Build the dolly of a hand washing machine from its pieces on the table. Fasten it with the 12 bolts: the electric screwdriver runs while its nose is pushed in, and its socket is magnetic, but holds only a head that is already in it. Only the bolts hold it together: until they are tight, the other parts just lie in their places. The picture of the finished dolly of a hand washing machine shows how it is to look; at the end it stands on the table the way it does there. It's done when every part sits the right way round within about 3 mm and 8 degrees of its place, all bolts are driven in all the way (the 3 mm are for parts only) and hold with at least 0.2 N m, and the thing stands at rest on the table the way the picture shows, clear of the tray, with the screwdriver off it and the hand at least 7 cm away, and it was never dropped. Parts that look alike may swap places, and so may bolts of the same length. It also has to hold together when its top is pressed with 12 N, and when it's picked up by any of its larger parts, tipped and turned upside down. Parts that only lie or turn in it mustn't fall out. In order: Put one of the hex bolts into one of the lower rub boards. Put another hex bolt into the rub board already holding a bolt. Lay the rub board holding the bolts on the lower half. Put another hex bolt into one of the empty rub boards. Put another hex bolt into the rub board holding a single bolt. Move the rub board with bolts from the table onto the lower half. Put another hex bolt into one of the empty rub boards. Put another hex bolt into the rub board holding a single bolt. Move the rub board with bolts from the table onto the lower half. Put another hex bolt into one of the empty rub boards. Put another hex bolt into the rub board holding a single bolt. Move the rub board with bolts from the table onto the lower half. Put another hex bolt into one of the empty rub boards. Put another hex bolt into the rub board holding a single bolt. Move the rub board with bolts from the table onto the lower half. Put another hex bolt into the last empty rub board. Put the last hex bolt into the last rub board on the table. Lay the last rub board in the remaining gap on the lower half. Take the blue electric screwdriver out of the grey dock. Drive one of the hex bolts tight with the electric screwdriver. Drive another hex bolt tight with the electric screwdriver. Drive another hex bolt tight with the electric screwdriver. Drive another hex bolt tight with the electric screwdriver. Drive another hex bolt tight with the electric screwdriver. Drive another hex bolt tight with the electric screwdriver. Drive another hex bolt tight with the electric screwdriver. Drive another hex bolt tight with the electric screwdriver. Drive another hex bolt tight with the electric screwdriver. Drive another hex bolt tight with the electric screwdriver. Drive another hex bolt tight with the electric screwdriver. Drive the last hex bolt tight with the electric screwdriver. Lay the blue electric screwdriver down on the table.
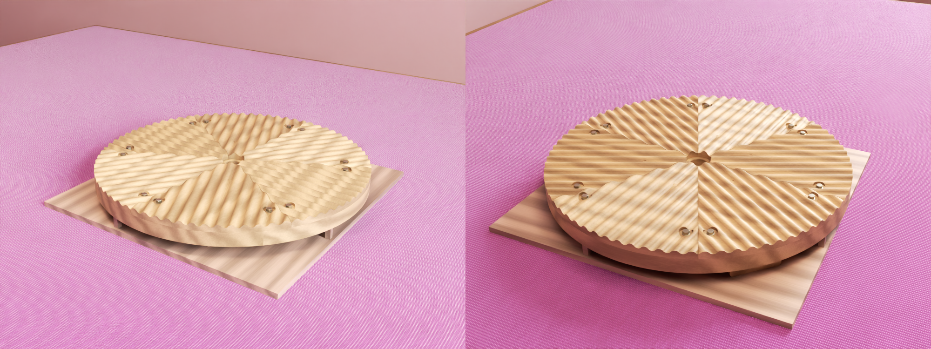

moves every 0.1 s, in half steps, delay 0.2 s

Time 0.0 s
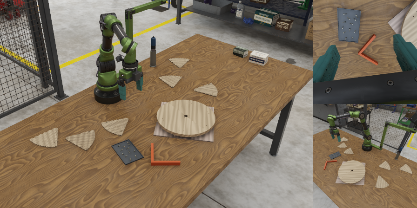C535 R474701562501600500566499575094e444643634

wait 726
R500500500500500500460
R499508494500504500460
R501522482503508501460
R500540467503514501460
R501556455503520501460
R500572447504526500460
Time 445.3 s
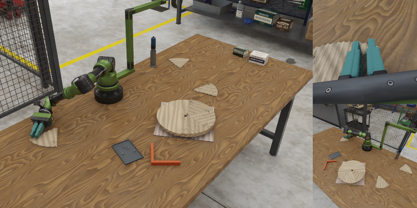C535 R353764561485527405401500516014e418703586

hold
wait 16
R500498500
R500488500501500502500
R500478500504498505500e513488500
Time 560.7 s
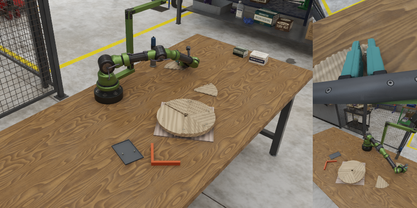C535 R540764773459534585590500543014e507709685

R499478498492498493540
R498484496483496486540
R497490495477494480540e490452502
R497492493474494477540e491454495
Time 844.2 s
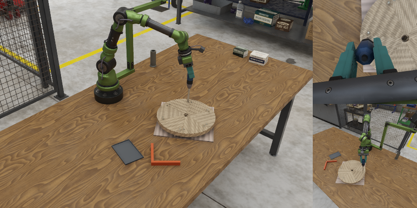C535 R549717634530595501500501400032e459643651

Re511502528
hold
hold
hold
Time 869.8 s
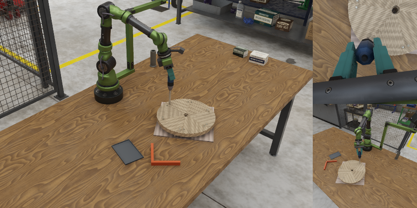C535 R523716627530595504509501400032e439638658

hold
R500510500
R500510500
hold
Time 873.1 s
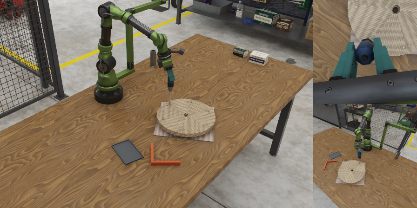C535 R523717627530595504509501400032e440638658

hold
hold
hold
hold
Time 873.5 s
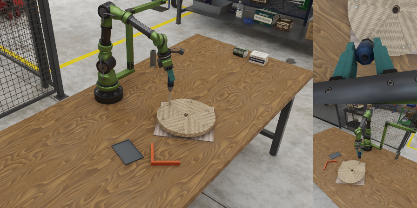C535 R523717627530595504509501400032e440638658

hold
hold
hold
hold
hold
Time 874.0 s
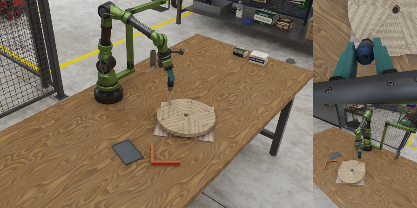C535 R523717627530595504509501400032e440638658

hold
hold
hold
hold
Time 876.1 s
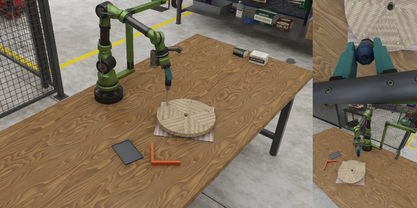C535 R520713624530595504509501400032e437638658

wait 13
R502500499
R501504497
R499504498
R499504498
R499504498
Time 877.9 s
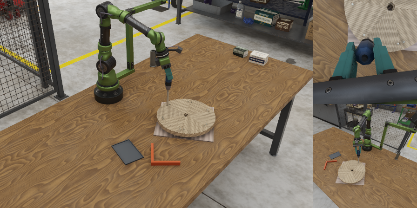C535 R520714623530595504509501400032e437638658

hold
R497500497
R497498497
R499500498
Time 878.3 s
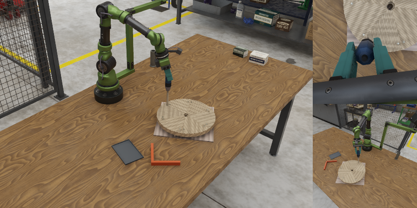C535 R520715623530595504509501400032e438638658

R500502500498500501500
R500504500
R500506500
R500508500
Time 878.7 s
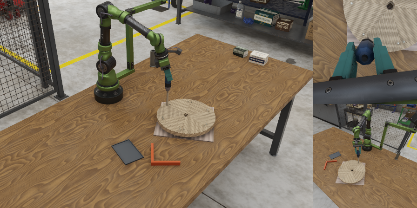C535 R519715623530595504509501400032e438638658

R500510500
hold
hold
hold
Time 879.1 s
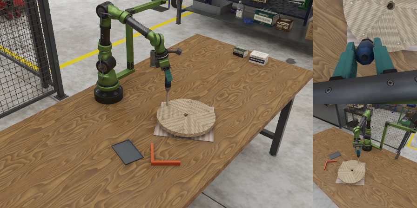C535 R519716623530595504509501400032e438638658

hold
hold
hold
hold
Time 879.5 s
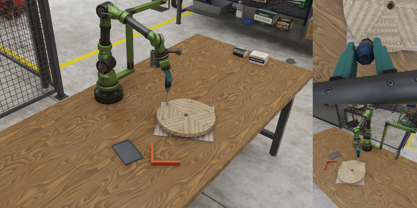C535 R519716623530595504509501400032e438638658

hold
hold
hold
hold
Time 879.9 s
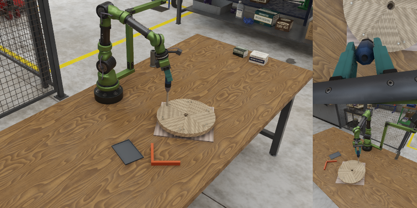C535 R519716623530595504509501400032e438638658

hold
hold
hold
hold
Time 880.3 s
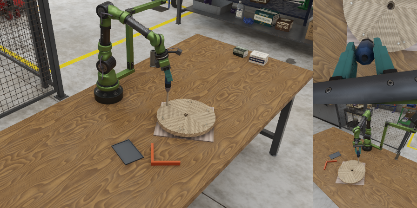C535 R519716623530595504509501400032e438638658

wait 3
R500508500
R500510500
R499510498
R499510498
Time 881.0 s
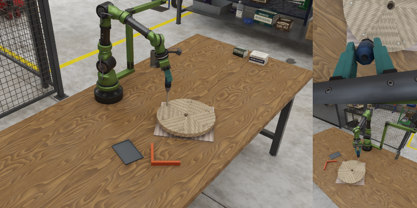C535 R520716623530595504509501400032e438638658

hold
R500510500
hold
R500510500
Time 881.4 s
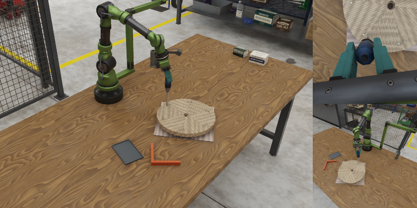C535 R520716623530595504509502400032e438638658

hold
hold
R500510500
hold
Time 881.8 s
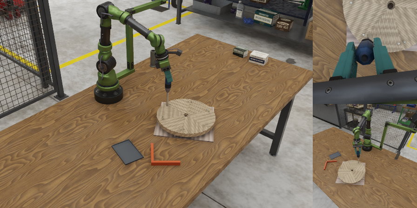C535 R520717623530595504509502400032e438638658

R500510500
hold
R499512498
hold
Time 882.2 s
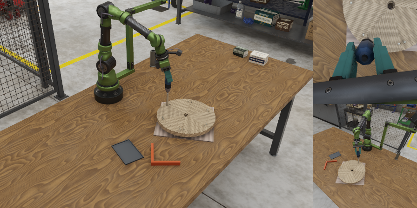C535 R520717623530595504509501400032e438638658

hold
hold
R500510500
hold
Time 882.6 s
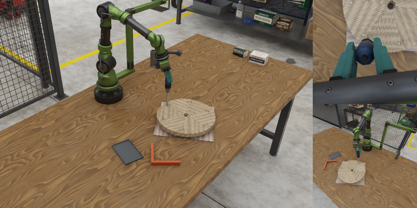C535 R520717623530595504509502400032e439638658

hold
R500512500
hold
hold
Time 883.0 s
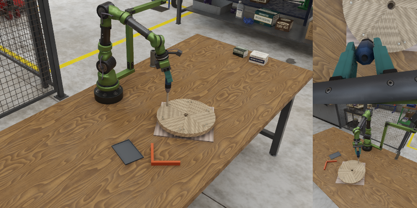C535 R520717623530595504509502400032e439638658

hold
hold
R497512499
hold
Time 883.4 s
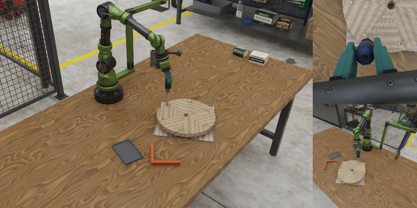C535 R520717623530595504509502400032e439638658

R500512500
hold
R499514498
hold
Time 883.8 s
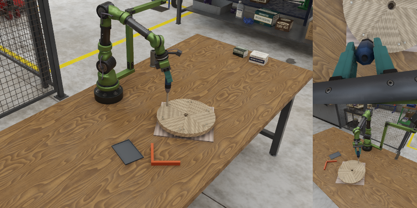C535 R520717623530595504509501400032e439638658

R499512498
hold
hold
hold
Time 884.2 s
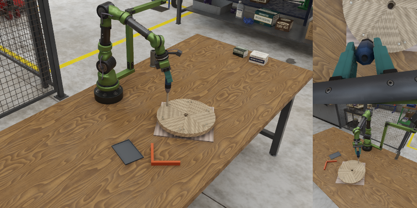C535 R520717623530595504509502400032e439638658

hold
hold
hold
hold
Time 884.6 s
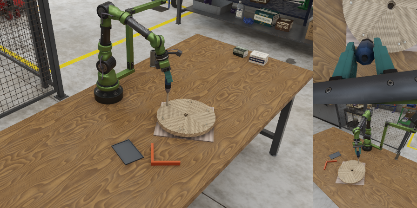C535 R520717623530595504509502400032e439638658

hold
hold
hold
hold
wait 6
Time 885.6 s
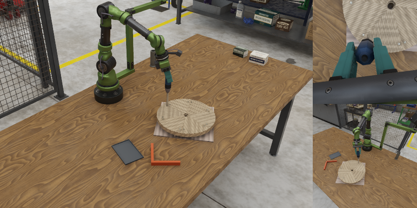C535 R520717623530595504509502400032e439638658

hold
hold
hold
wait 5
R498500501
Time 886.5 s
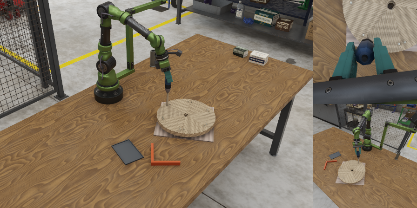C535 R520717623530595504509502400032e439638658

R497484499
R497474488498504501500
R494468472498510501500
R486476451500518500500
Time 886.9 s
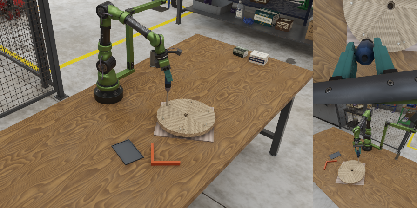C535 R519714622530595503508501400032e438638658

R479490426500526500500
R475500417500530500500
R477502422499528498500
R482502438499522498500
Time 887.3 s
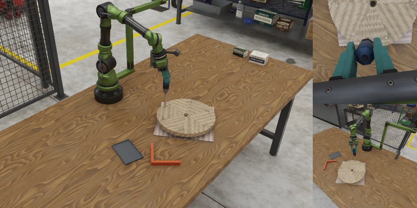C535 R515712608530595498491501400032e439638656

R486500456500516500500
R493498475498510501500
hold
hold
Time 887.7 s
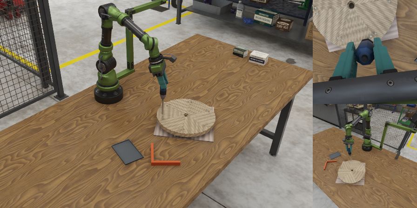C535 R512712598530595494478501402032e441638654

hold
R500498500
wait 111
R502504495
R502506490
R501504493
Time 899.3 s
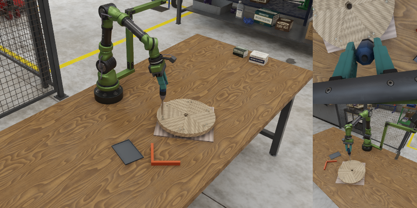C535 R512713597530595493478500402032e442638654

R501500497
hold
hold
hold
hold
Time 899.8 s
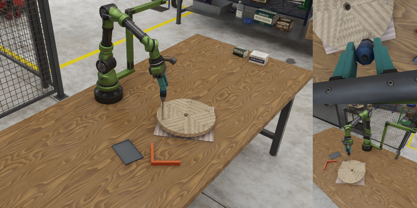C535 R513713596530595493478500402032e442638653

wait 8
R500500500
R500504500
R501506502
R501504502
R500504500
R500504500
R498508501
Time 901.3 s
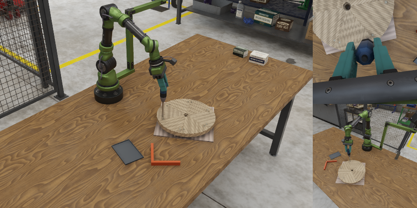C535 R513714597530595493478500402032e443639653

R498510501
R500512500
R500514500503500501500
R500510500
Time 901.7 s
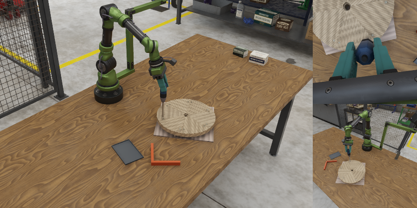C535 R513715597530595493478500402032e443639653

hold
hold
hold
hold
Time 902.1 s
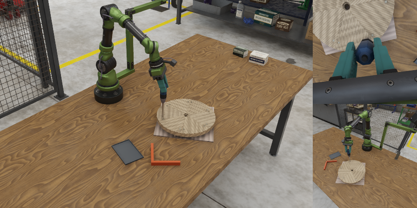C535 R513716596530595494478500402032e443639653

hold
hold
hold
hold
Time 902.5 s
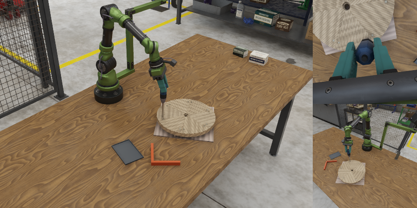C535 R513716596530595494478501402032e443639653

hold
hold
hold
hold
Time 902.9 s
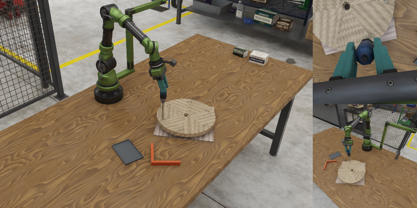C535 R513716596530595494478501402032e443639653

hold
hold
hold
hold
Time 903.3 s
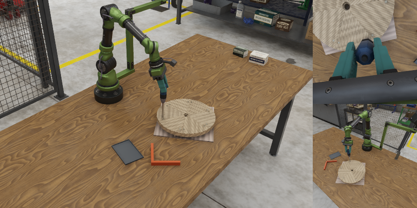C535 R513716596530595494478501402032e443639653

hold
hold
hold
hold
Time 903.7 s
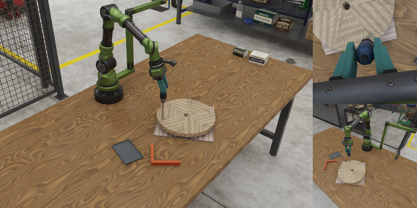C535 R513716596530595494478501402032e443639653

hold
hold
hold
hold
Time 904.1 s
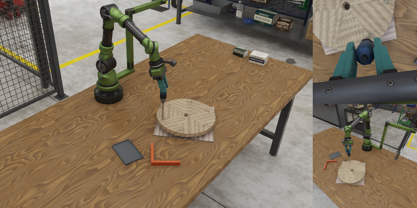C535 R513716596530595494478501402032e443639653

hold
hold
hold
R501508502
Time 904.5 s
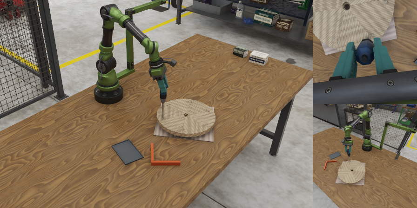C535 R513716596530595494478501403032e443639653

hold
R501510502
hold
R499510503
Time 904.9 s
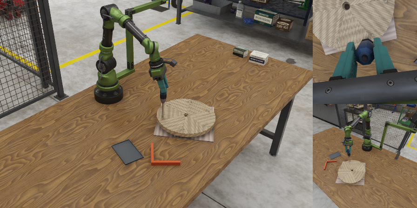C535 R513716596530595494478501402032e444639653

hold
hold
R501510502
hold
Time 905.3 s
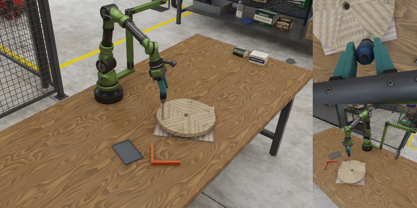C535 R513717596530595494478500402032e443639653

hold
hold
R499510503
hold
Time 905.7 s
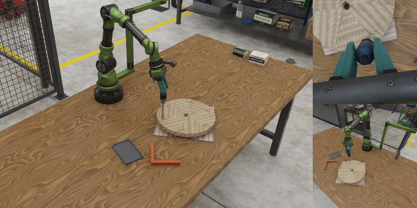C535 R513717596530595494478500402032e444639653

R501510502
R501510502
hold
R499510503
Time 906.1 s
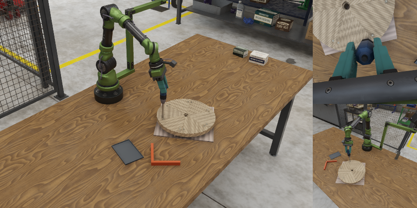C535 R513717596530595494478500402032e444639653

R499512503
hold
hold
hold
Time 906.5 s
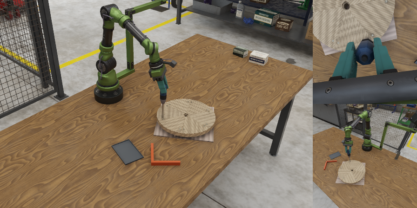C535 R513717596530595494478500402032e444639653

R500510500
hold
R501512502
hold
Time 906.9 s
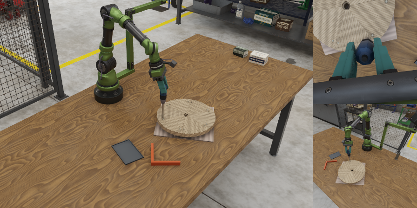C535 R513717596530595494478501402032e444639653

hold
hold
hold
hold
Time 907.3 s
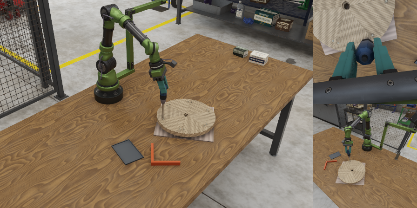C535 R513717596530595494478501402032e444639653

hold
hold
hold
hold
